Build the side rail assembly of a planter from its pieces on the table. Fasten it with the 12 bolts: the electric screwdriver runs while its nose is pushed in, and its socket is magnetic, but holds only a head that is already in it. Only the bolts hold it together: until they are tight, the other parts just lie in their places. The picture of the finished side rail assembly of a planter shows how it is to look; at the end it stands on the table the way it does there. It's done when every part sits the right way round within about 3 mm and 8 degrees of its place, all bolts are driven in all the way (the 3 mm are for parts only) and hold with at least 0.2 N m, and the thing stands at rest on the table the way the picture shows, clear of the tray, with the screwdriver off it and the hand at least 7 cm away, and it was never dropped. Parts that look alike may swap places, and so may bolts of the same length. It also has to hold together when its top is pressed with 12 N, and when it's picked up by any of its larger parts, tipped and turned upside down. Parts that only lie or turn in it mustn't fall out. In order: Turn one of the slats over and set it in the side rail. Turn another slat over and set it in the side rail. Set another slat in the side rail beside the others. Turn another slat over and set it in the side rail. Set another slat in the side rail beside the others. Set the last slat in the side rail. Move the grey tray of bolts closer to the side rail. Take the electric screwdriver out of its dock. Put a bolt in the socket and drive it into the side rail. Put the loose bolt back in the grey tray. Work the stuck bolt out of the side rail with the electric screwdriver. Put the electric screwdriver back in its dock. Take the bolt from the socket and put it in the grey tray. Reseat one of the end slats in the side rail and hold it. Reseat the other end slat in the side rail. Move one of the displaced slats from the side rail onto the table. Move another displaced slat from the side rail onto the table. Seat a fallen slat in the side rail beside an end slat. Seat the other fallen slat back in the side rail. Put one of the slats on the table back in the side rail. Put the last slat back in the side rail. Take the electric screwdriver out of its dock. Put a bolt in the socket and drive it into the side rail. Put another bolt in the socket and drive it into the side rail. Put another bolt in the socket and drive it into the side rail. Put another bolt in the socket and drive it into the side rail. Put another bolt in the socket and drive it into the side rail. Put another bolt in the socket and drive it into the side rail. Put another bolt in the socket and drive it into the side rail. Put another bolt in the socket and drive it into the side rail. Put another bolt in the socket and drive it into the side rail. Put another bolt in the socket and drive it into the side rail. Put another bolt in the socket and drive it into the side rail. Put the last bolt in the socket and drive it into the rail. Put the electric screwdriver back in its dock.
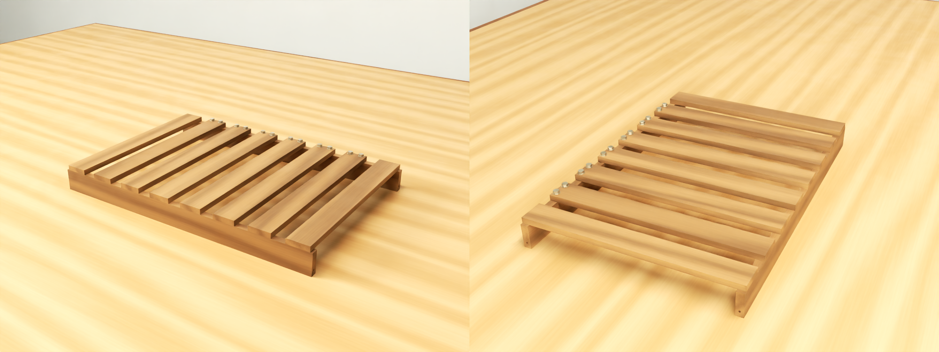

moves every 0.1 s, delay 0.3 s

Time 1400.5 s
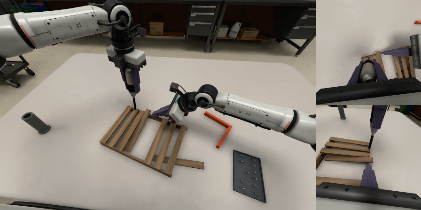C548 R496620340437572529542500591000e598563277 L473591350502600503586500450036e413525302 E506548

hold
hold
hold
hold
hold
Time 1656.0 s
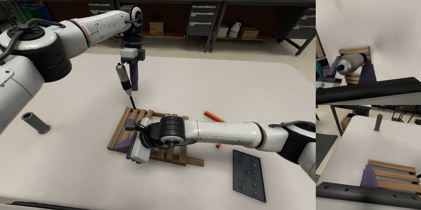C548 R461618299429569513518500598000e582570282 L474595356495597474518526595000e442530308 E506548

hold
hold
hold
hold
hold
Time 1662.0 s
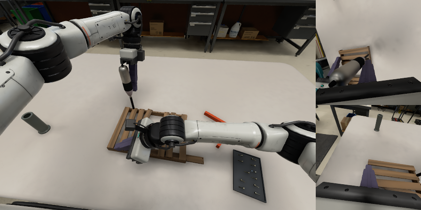C548 R461618299429569513518500598000e582570282 L473596356495596474517526595000e442530307 E506548

hold
hold
hold
hold
hold
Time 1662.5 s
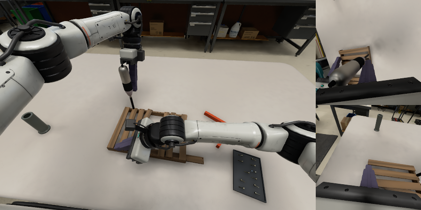C548 R461618299429569513518500598000e582570282 L473596356495596474517526595000e442530307 E506548

hold
hold
hold
hold
hold
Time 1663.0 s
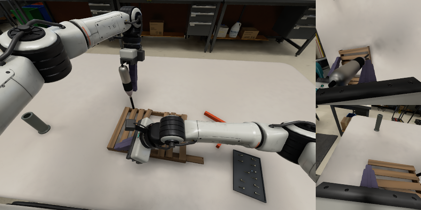C548 R461618299429569513518500598000e582570282 L473596356495596474517526595000e442530307 E506548

hold
hold
hold
hold
hold
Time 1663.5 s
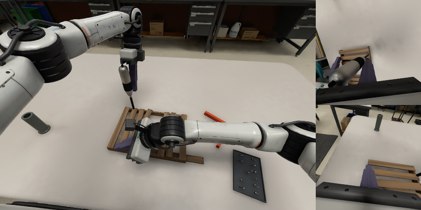C548 R461618299429569513518500598000e582570282 L473596356495596474517526595000e442530307 E506548

hold
hold
hold
hold
hold
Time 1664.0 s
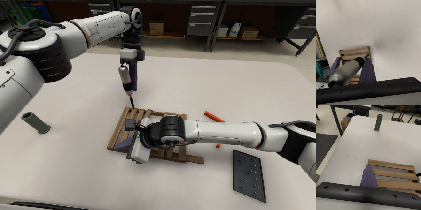C548 R461618299429569513518500598000e582570282 L473596356495596474517526595000e442530307 E506548

hold
hold
hold
hold
hold
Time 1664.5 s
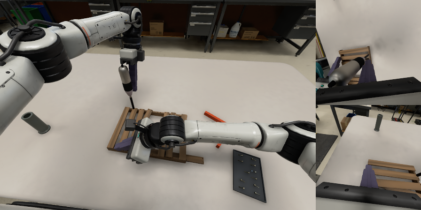C548 R461618299429569513518500598000e582570282 L473596356495596474517527595000e442530307 E506548

hold
hold
hold
hold
hold
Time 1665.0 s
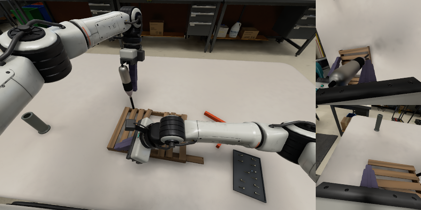C548 R461618299429569513518500598000e582570282 L473596356495596474517527595000e442530307 E506548

hold
hold
hold
hold
hold
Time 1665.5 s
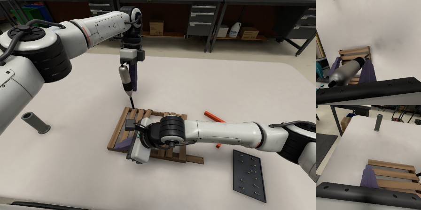C548 R461618299429569513518500598000e582570282 L473596356495596474517527595000e442530307 E506548

hold
hold
hold
hold
hold
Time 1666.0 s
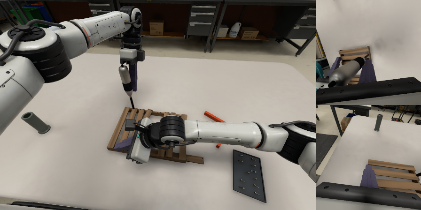C548 R461618299429569513518500598000e582570282 L473596356495596474517527595000e442530308 E506548

hold
hold
hold
hold
hold
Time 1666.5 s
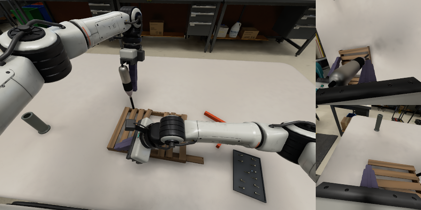C548 R461618299429569513518500598000e582570282 L473596356494596474517527595000e442530307 E506548

hold
hold
hold
hold
hold
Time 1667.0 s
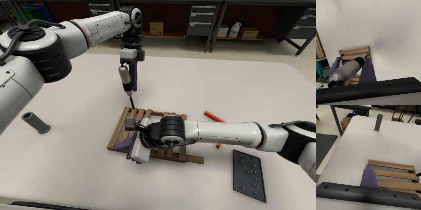C548 R461618299429569513518500598000e582570282 L473596356495596474517527595000e442530307 E506548

hold
hold
hold
hold
hold
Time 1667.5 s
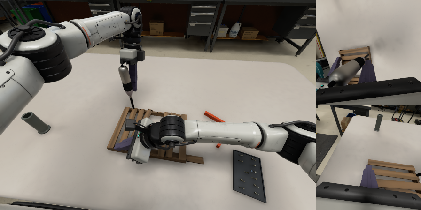C548 R461618299429569513518500598000e582570282 L473596356495596474517526595000e442530308 E506548

hold
hold
hold
hold
hold
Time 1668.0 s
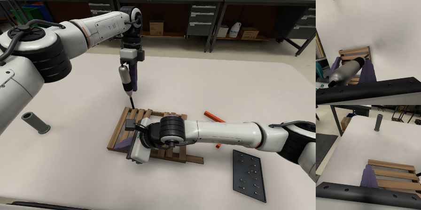C548 R461618299429569513518500598000e582570282 L473596356495596474517527595000e442530308 E506548

hold
hold
hold
hold
hold
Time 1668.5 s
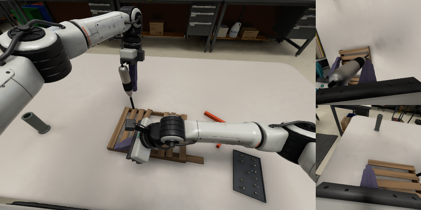C548 R461618299429569513518500598000e582570282 L473596356495596474517527595000e442530307 E506548

hold
hold
hold
hold
hold
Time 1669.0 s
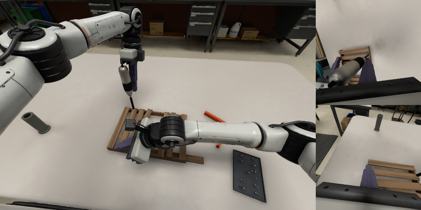C548 R461618299429569513518500598000e582570282 L473596356495596474517527595000e442530308 E506548

hold
hold
hold
hold
hold
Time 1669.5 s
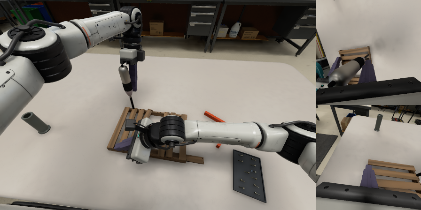C548 R461618299429569513518500598000e582570282 L473596356495596474517527595000e442530308 E506548

hold
hold
hold
hold
hold
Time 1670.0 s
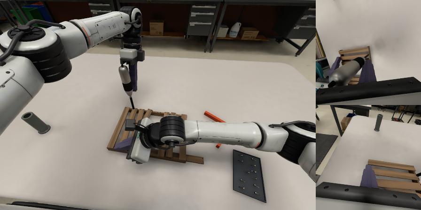C548 R461618299429569513518500598000e582570282 L473596356495596474517527595000e442530308 E506548

hold
hold
hold
hold
hold
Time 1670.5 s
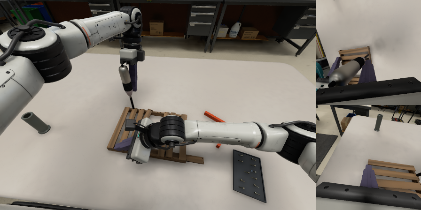C548 R461618299429569513518500598000e582570282 L473596356495596474517527595000e442530307 E506548

hold
hold
hold
hold
hold
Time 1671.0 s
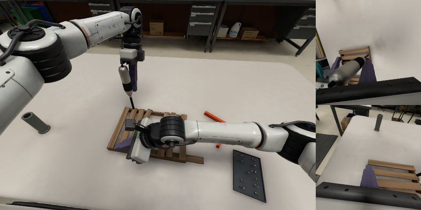C548 R461618299429569513518500598000e582570282 L473596356495596474517527595000e442530308 E506548

hold
hold
hold
hold
hold
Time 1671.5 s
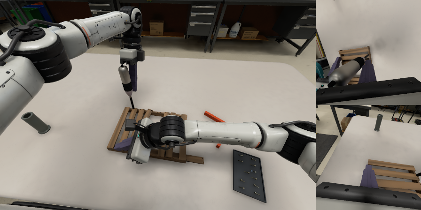C548 R461618299429569513518500598000e582570282 L473596356494596474517527595000e442530307 E506548

hold
hold
hold
hold
hold
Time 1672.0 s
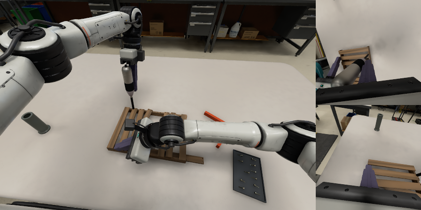C548 R461618299429569513518500598000e582570282 L473596356495596474517526595000e442530307 E506548

hold
hold
hold
hold
hold
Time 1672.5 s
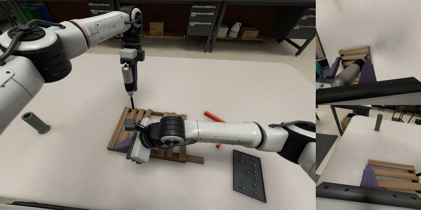C548 R461618299429569513518500598000e582570282 L473596356494596474517526595000e442530307 E506548

hold
hold
hold
hold
hold
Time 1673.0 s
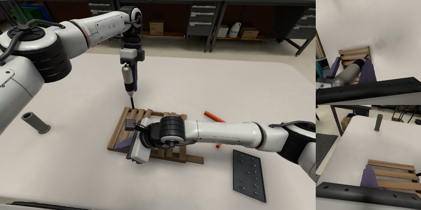C548 R461618299429569513518500598000e582570282 L473596356495596474517526595000e442530307 E506548

hold
hold
hold
hold
hold
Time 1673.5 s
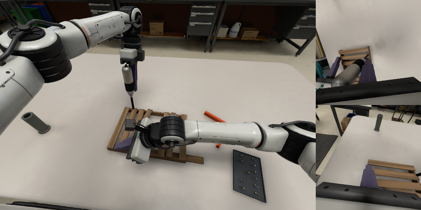C548 R461618299429569513518500598000e582570282 L473596356495596474517526595000e442530307 E506548

hold
hold
hold
hold
hold
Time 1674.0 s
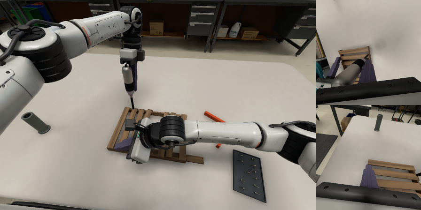C548 R461618299429569513518500598000e582570282 L473596356495596474517526595000e442530307 E506548

hold
hold
hold
hold
hold
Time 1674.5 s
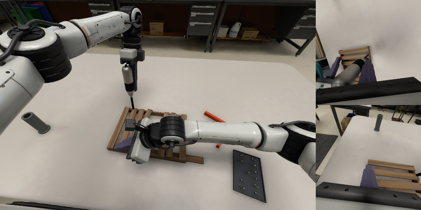C548 R461618299429569513518500598000e582570282 L473596356495596474517526595000e442530307 E506548

hold
hold
hold
hold
hold
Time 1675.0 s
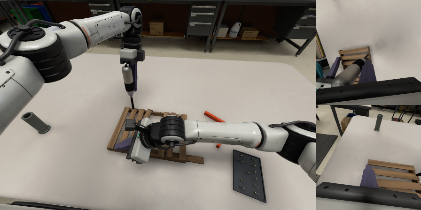C548 R461618299429569513518500598000e582570282 L473596356495596474517526595000e442530307 E506548

hold
hold
hold
hold
hold
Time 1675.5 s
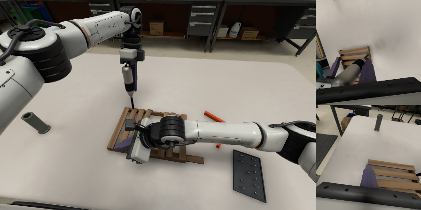C548 R461618299429569513518500598000e582570282 L473596356495596474517526595000e442530307 E506548

hold
hold
hold
hold
hold
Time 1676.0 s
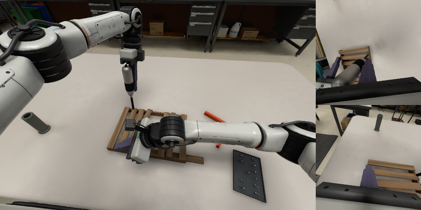C548 R461618299429569513518500598000e582570282 L473596356494596474517526595000e442530307 E506548

hold
hold
hold
hold
hold
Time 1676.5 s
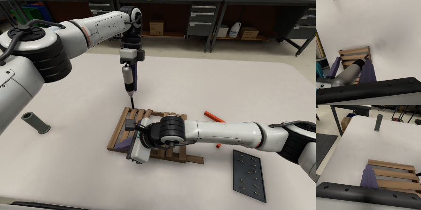C548 R461618299429569513518500598000e582570282 L473596356495596474517526595000e442530307 E506548

hold
hold
hold
hold
hold
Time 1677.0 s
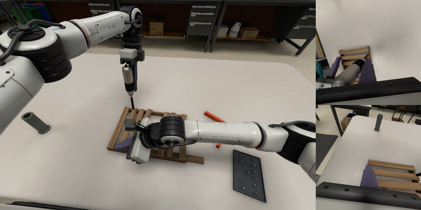C548 R461618299429569513518500598000e582570282 L473596356494596474517526595000e442530307 E506548

hold
hold
hold
hold
hold
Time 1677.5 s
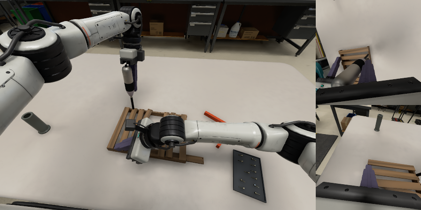C548 R461618299429569513518500598000e582570282 L473596356494596474517527595000e442530307 E506548

hold
hold
hold
hold
hold
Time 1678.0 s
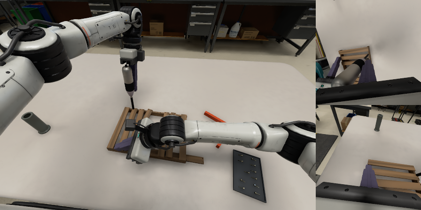C548 R461618299429569513518500598000e582570282 L473596356494596474517527595000e442530307 E506548

hold
hold
hold
hold
hold
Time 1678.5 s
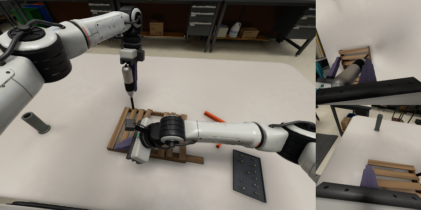C548 R461618299429569513518500598000e582570282 L473596356494596474517527595000e442530307 E506548

hold
hold
hold
hold
hold
